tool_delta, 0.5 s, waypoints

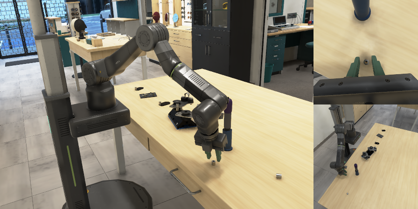R 184 585 946, 19 94 29, 83 0 -55, 30. Base. Camera 619, -2 35 94, 100 7 0

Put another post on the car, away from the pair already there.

R496500509500500500470
